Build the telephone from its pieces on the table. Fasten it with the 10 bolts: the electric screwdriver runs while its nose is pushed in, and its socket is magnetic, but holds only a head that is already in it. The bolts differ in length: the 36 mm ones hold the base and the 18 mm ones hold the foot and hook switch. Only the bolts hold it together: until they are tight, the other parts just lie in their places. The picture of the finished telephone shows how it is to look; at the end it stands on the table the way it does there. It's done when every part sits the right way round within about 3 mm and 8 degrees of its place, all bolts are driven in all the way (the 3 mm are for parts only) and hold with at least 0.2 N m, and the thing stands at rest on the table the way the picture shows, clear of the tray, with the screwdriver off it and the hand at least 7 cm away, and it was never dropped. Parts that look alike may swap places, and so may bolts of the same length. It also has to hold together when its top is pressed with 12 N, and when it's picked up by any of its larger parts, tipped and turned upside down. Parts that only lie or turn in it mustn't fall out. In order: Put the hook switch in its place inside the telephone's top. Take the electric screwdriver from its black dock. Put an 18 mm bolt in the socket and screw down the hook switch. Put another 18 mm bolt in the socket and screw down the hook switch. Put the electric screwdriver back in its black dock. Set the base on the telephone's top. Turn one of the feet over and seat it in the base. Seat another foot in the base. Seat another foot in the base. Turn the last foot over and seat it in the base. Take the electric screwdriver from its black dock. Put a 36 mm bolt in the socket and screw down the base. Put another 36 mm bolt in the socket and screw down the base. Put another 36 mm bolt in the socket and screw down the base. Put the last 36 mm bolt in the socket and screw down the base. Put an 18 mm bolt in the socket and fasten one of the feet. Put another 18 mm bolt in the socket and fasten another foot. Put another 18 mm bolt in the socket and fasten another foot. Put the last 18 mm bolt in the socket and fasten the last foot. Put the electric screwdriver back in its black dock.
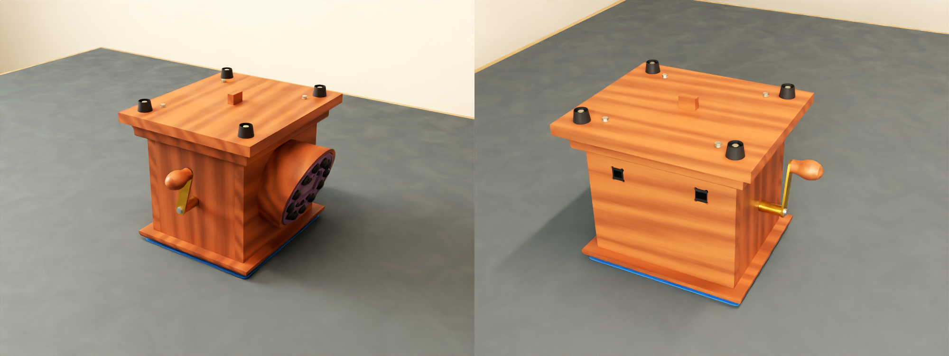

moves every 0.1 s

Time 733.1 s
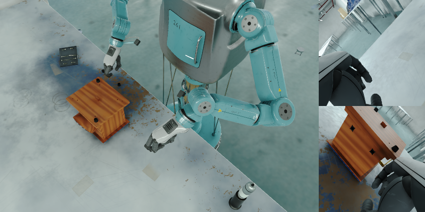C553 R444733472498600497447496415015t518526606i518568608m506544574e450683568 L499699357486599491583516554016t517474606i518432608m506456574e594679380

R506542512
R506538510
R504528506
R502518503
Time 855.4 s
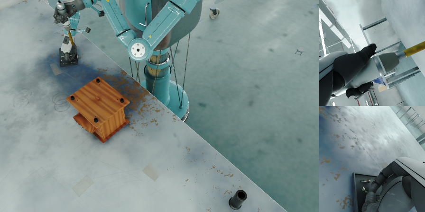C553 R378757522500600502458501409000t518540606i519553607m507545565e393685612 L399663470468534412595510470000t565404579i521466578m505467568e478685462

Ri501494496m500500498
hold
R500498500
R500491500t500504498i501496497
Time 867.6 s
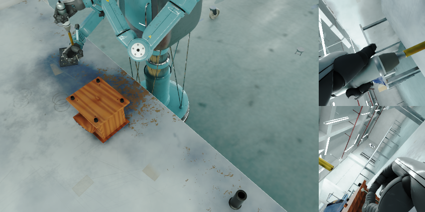C553 R403718481567481428427502432000t518540606i519553607m507543568e425710591 L399663470468534412595510470000t565404579i521466578m505467568e478685462

hold
hold
hold
hold
hold
hold
hold
hold
hold
hold
hold
hold
hold
hold
hold
hold
Rt500502499
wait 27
Rt499502499
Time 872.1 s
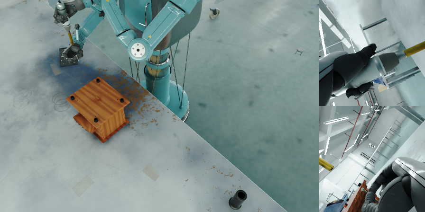C553 R403718481567481428427502432000t519540606i519553607m507543568e425710591 L399663470468534412595510470000t565404579i521466578m505467568e478685462

hold
R500499500
R499496501500499500500
R498492501499498501500e490496503
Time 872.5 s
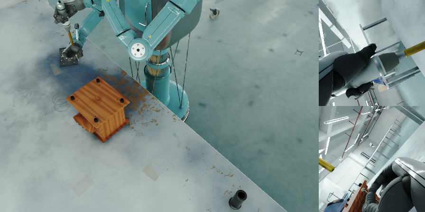C553 R403717481568481429428502431000t518540606i519553607m507543568e424709591 L399663470468534412595510470000t565404579i521466578m505467568e478685462

R496486502499496501500
R495481502499496501500
R495479502499496501500
R496480502499496501500
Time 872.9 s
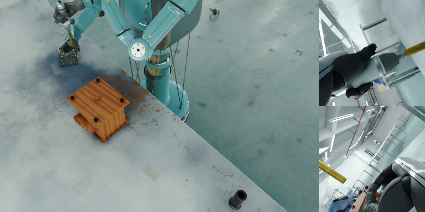C553 R401709482572481433432499427000t518540606i519553607m507543568e418707593 L399663470468534412595510470000t565404579i521466578m505467568e478685462

R497483502499497501500
R499487501
R499491500
R500495500
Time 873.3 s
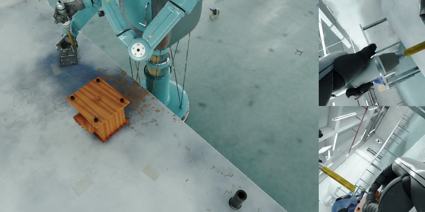C553 R400704483573481434433498426000t518540606i519553607m507543568e415706594 L399663470468534412595510470000t565404579i521466578m505467568e478685462

R500498500
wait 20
Rt500502499
Rt501502499
hold
hold
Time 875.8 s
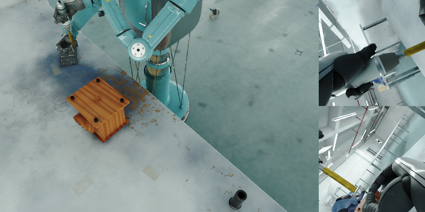C553 R400704483573481434433498426000t518540606i519553607m507543568e415706594 L399663470468534412595510470000t565404579i521466578m505467568e478685462

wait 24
Rt500502499
hold
hold
hold
hold
hold
hold
hold
hold
R501500499500501500500
R504499498499503501500
R506498498499504501500
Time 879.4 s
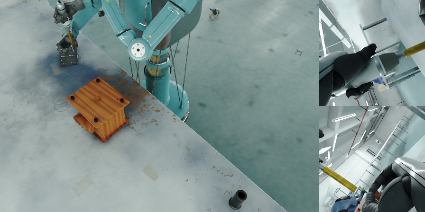C553 R401704482572481433432498427000t518540606i519553607m507543568e416706594 L399663470468534412595510470000t565404579i521466578m505467568e478685462

R506497498499504501500
R504497499500504501500
R503497499
R502497500
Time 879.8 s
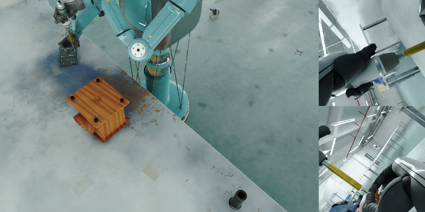C553 R403702481569482430428496431000t518540606i519553607m507543568e419707595 L399663470468534412595510470000t565404579i521466578m505467568e478685462

R501497500500499500500
R500498500500498500500
R499499499500496500500
R500500499500495500500
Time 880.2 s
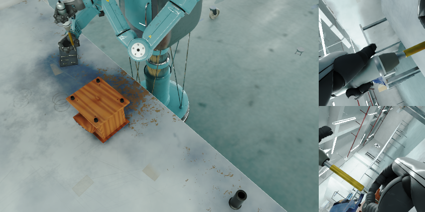C553 R403702481571482432430496429000t518540606i519553607m507543568e417706595 L399663470468534412595510470000t565404579i521466578m505467568e478685462

R500499500500496500500
R500500501500497500500
R500500501500499500500
R500499501500502500500
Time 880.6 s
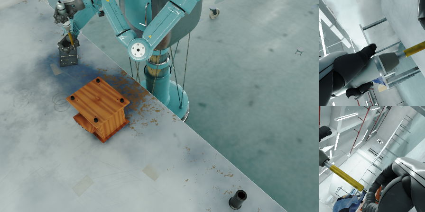C553 R403701482574482435433497426000t518540606i519553607m507543568e415706594 L399663470468534412595510470000t565404579i521466578m505467568e478685462

R500499501500504500500
R500499501500506500500
R500500500500507500500
R500499499499507500500
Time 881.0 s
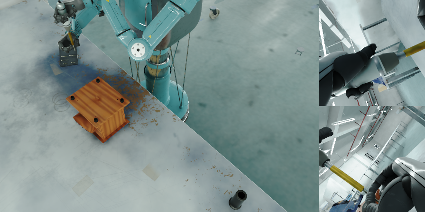C553 R403701482568482429428497431000t518540606i519553607m507543568e419707596 L399663470468535412595510470000t565404579i521466578m505467568e478685462

R500500499500506500500
R500500499500505500500
R500500499500503500500
R501500499
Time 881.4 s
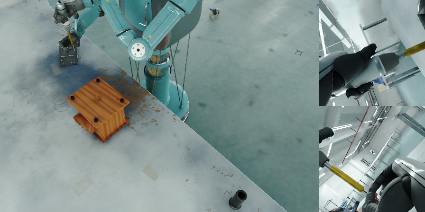C553 R402701481563482425423496436000t518540606i519553608m507543568e422708596 L399663470468534412595510470000t565404579i521466578m505467568e478685462

R502499500500499500500
R502500501500497500500
R501499501500495500500
R500500501500494500500 Li500501493
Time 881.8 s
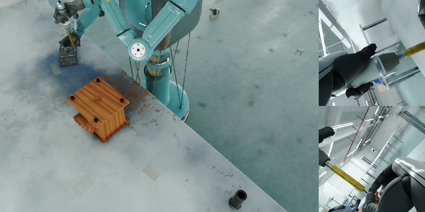C553 R403701481566482427425496434000t518540606i519553608m507543568e421707596 L399663470468534412595510470000t565404579i521467578m505467568e478685462

R499500501500493500500
R498500501500493500500
R498500501500494500500
R499500500500496500500 Lm500497493
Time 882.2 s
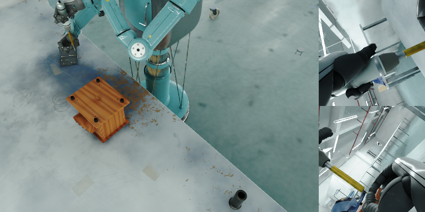C553 R403701482572482434432496427000t518540606i519553608m507543568e416706595 L399663470468534412595510470000t565404579i521467577m505467568e478685462

R499499499
R500499499500500500500
R501499499500503500500
R501500500500505500500
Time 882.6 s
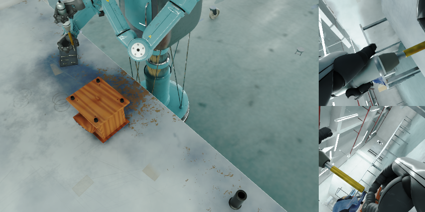C553 R403701481573482434432496427000t518540606i519553608m507543568e416706594 L399663470468534412595510470000t565404579i521467577m505467567e478685462

R501501500500505500500
R501501500500504500500
R500503500
R500505500500501500500
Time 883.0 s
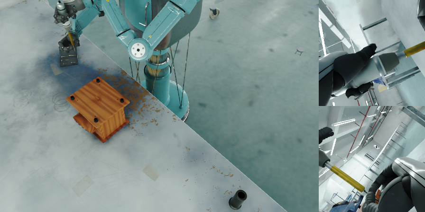C553 R403701481569482430428496431000t518540606i519553608m507543568e419707595 L399663470468534412595510470000t565404579i521467577m505467567e478685462

R500506500e500500500
R500507500
R500508501
R500509501
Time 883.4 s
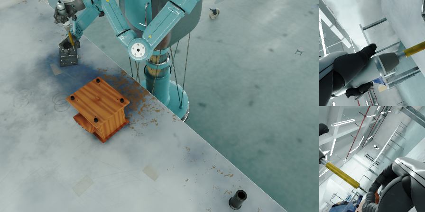C553 R403704481568482430428496431000t518540606i519553608m507543568e420707595 L399663470468534412595510470000t565404579i521467577m505467567e478685462

R500509500
R500509500
R500507500
R500505500
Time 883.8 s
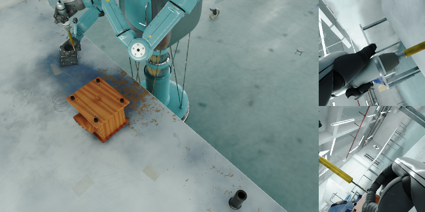C553 R403708481568482429428496431000t518541606i519552607m507543568e421708593 L399663470468534412595510470000t565404579i521467577m505467567e478685462

Ri500499500
R500501500
hold
hold
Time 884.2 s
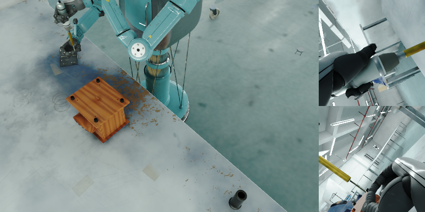C553 R403709481568482429428496431000t518541606i519552607m507543568e422708593 L399663470468534412595510470000t565404579i521467577m505467567e478685462

hold
hold
hold
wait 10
R496502504t499500500i500501500m499500501
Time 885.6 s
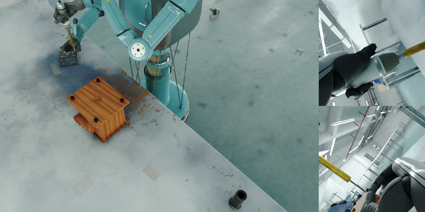C553 R403709481569482430428496431000t518541606i519552607m507543568e422708593 L399663470468534412595510470000t565404579i521467577m505467567e478685462

R492505509t500499500i500502500m499500502
R486506516t500493501i499508501
R482505520m500500502
R486503514m500500502
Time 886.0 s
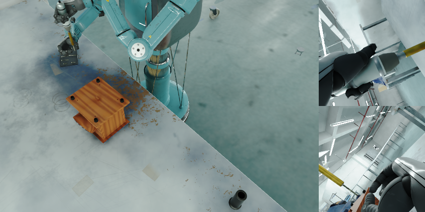C553 R397710487569482430428496431000t518536606i519558608m506543570e420708596 L399663470468534412595510470000t565404579i521467577m505467567e478685462

R494502506m500500502
Rm500500502
Rm500500502
Rm500500502
hold
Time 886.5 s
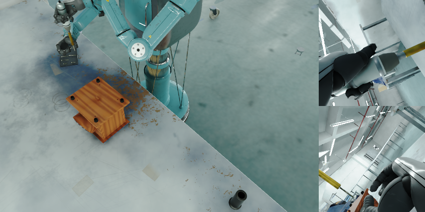C553 R396711489569482430428496431003t518534607i518560608m506543573e420707596 L399663470468534412595510470000t565404579i521467577m505467567e478685462

hold
hold
hold
hold
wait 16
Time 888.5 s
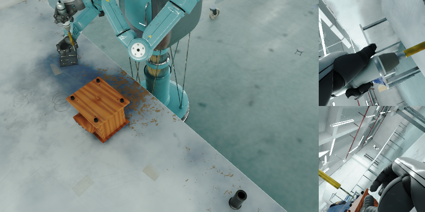C553 R396711489569482430428496431003t518534607i518560608m506543574e420707596 L399663470468534412595510470000t565404579i521467577m505467567e478685462

hold
hold
hold
hold
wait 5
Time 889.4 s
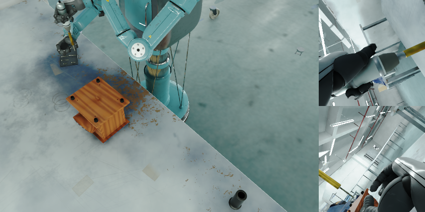C553 R396711489569482430428496431003t518534607i518560608m506543574e420707596 L399663470468534412595510470000t565404579i521467577m505467567e478685462

hold
hold
hold
hold
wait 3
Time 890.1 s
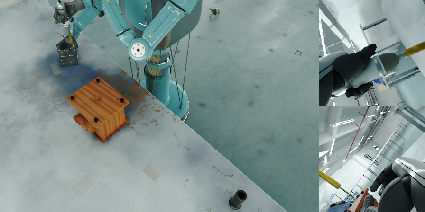C553 R396711489569482430428496431003t518534607i518560608m506543574e420707596 L399663470468534412595510470000t565404579i521467577m505467567e478685462

hold
hold
hold
hold
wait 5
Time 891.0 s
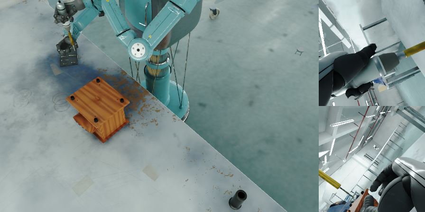C553 R396711489569482430428496431003t518534607i518560608m506543574e420707596 L399663470468534412595510470000t565404579i521467577m505467567e478685462

hold
hold
hold
hold
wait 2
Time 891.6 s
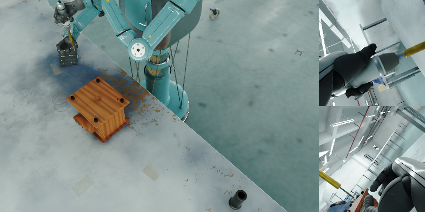C553 R396711489569482430428496431003t518534607i518560608m506543574e420707596 L399663470468534412595510470000t565404579i521467577m505467567e478685462

hold
hold
hold
hold
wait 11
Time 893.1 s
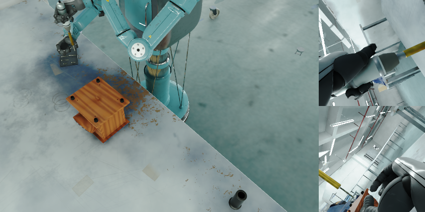C553 R396711489569482430428496431003t518534607i518560608m506543574e420707596 L399663470468534412595510470000t565404579i521467577m505467567e478685462

hold
hold
hold
hold
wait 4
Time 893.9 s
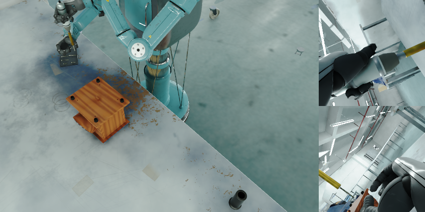C553 R396711489569482430428496431003t518534607i518560608m506543574e420707596 L399663470468534412595510470000t565404579i521467577m505467567e478685462

hold
hold
hold
hold
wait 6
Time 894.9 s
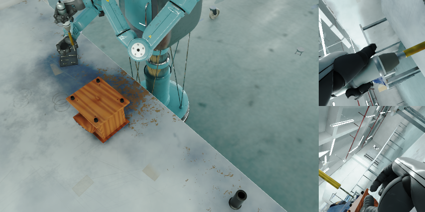C553 R396711489569482430428496431003t518534607i518560608m506543574e420707596 L399663470468534412595510470000t565404579i521467577m505467567e478685462

hold
hold
hold
hold
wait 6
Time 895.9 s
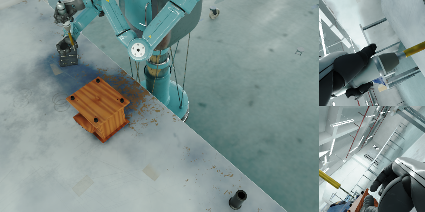C553 R396711489569482430428496431003t518534607i518560608m506543574e420707596 L399663470468534412595510470000t565404579i521467577m505467567e478685462

hold
hold
hold
hold
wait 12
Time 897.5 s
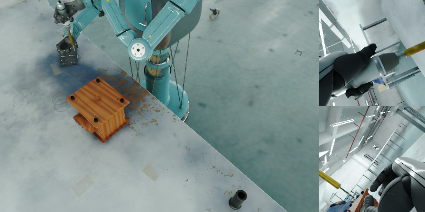C553 R396711489569482430428496431003t518534607i518560608m506543574e420707596 L399663470468534412595510470000t565404579i521467577m505467567e478685462

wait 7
L503500496
L508500491500498500500
L516502482500496500500
L523503473501495500500
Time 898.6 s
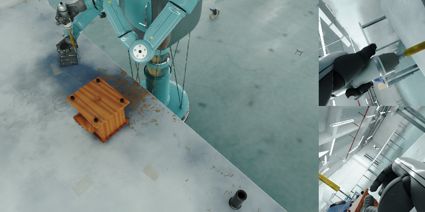C553 R396711489569482430428496431003t518534607i518560608m506543574e420707596 L402664466470534411596510472000t565404579i521467577m505467567e481686460

L528503465501494500500
L530503462500493499500
L530504462500492499500
L530504462500492500500e530502479
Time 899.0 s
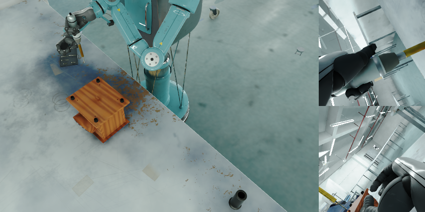C553 R396711489569482430428496431003t518534607i518560608m506543574e420707596 L415665451479534408598509481000t565404579i521467577m505467567e493689452

L530504462501492500500
L531503462501493500500
L529505465500493499500
L526506469500494499500
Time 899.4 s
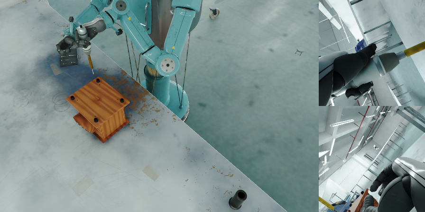C553 R396711489569482430428496431003t518534607i518560608m506543574e420707596 L428667436488534407599509491000t565404579i521467577m505467567e507689444

L518509477500495500500
L511511486
L505510494500498500500
L502508498
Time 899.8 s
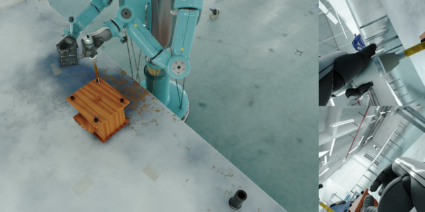C553 R396711489569482430428496431003t518534607i518560608m506543574e420707596 L434671429493534406599509495000t565404579i521467577m505467567e516690442

hold
L499501500501500500500
hold
hold
